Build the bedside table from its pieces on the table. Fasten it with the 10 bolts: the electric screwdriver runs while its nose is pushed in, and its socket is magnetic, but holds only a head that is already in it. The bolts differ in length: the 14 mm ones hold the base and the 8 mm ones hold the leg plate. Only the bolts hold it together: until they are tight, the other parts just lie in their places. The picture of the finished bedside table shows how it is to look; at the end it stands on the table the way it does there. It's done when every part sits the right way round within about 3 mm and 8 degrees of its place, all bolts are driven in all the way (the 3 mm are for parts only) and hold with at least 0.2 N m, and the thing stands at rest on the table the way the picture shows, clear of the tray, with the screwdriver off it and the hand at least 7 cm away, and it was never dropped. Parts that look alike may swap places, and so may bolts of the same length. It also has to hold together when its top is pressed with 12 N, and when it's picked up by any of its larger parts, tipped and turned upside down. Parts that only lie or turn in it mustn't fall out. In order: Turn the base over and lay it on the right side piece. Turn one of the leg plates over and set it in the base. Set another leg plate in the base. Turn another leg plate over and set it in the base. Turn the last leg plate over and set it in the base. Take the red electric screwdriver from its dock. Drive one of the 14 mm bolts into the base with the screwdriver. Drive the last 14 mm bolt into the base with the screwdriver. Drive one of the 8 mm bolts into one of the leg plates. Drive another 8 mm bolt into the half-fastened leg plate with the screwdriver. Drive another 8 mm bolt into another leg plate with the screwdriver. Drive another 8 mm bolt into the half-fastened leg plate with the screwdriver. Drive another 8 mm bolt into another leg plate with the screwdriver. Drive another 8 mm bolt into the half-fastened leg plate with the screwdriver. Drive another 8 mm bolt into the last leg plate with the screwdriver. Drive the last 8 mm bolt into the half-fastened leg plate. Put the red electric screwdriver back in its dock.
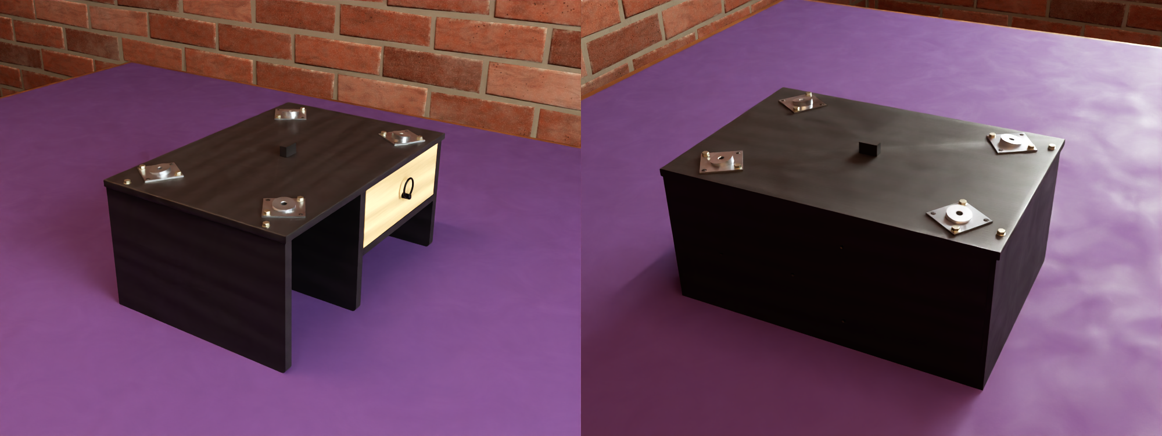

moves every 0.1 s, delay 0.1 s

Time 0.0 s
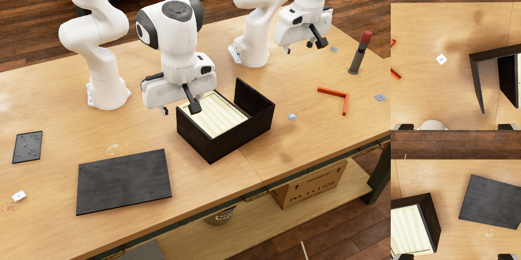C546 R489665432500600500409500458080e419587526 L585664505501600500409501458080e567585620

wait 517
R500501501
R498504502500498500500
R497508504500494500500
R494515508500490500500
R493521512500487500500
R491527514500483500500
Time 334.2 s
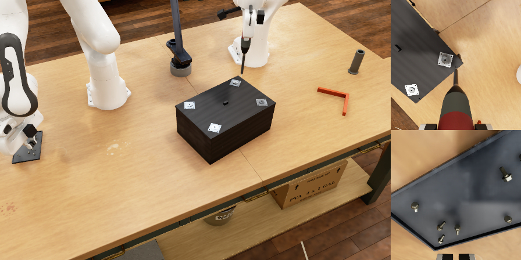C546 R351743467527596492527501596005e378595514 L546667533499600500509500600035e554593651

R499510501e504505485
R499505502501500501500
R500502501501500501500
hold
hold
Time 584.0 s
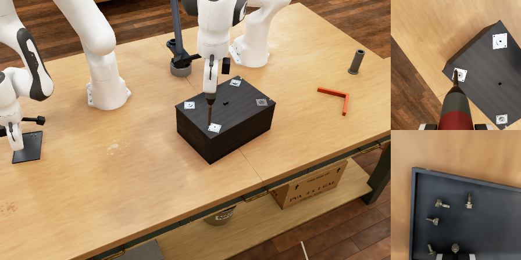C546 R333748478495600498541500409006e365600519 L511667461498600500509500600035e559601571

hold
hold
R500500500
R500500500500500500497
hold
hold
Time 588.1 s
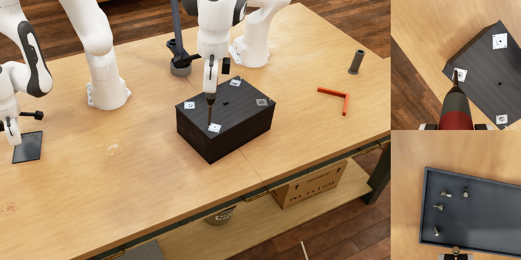C546 R333741478495600498541500409002e370596524 L511667461498600500509500600035e559601571

hold
hold
hold
hold
hold
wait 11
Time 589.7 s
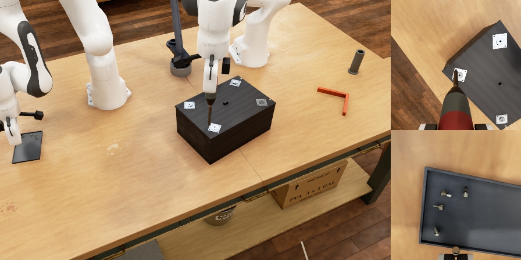C546 R333741478495600498541500409002e370596524 L511667461498600500509500600035e559601571

hold
hold
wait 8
L500500500
L500504500
L501509500
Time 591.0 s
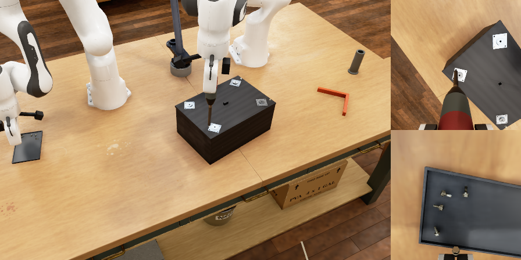C546 R333741478495600498541500409002e370596524 L511668461498600500509501600035e559601571

L501512500
L501508500
hold
hold
L500498500
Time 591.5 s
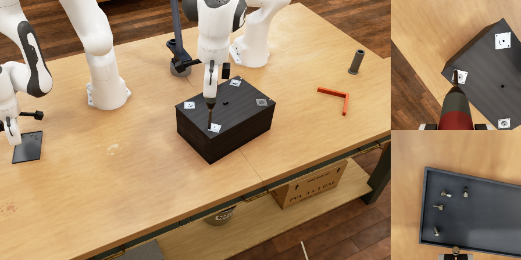C546 R333741478495600498541500409002e370596524 L511672461498600500509500600035e559601571

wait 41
R500498499
R501495499
R506489495501501498500 L500501500
R514485488501502496500 L500503500
R523482480502504494500 L500504500
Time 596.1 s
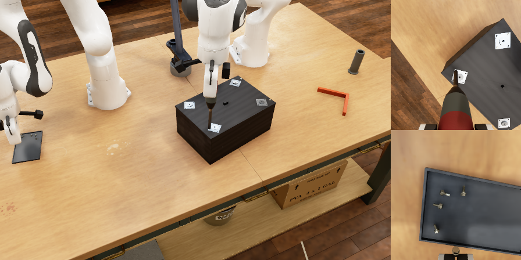C546 R334739477496600498540500409002e372595525 L511672461498600500509500600035e559601571

R532480474503505493500 L500503500
R538480471503505492500 L500504500
R541482471503504491500 L500505500
R543483472503504491500 L500505500
R544483472503504492500 L500505501
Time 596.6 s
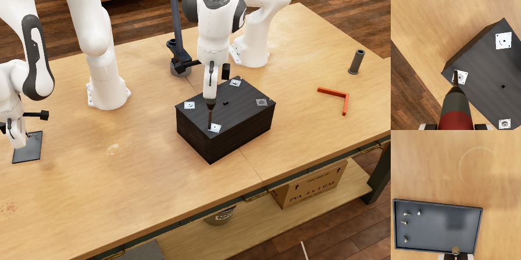C546 R353729463510599503532499405002e388589524 L511672461498600500509500600035e559601570

R546483474502504492500
R548483477502504492500 L501505500
R549483480503503493500 L501505500
R550483483503503493500
R550484486503504493500
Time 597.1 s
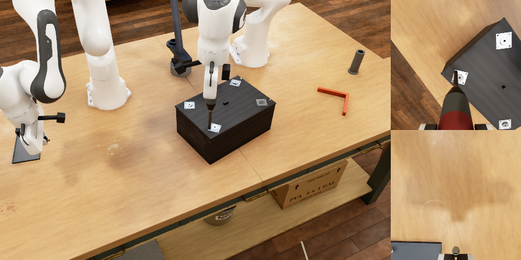C546 R378720451522597506525500403002e403587523 L511673461497600500509500600035e559601570

R550484487503504493500
R550484489503503493500 L500505500
R551484492503503493500
R552485496503503493500 L500505500
R553486500503503493500e528501513
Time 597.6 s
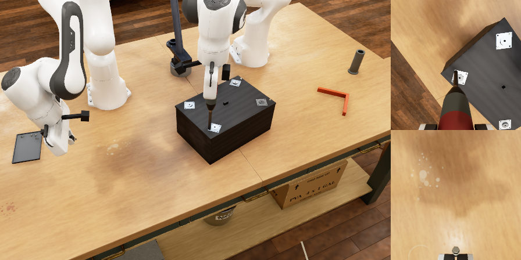C546 R402713446533594509519503402002e414586526 L511673461498600500509500600035e559601570

R553486503503503493500 L500505500
R553486505504504493500
R551485508504504492500e523503520
R551483510504503492500
R550481513504503492500
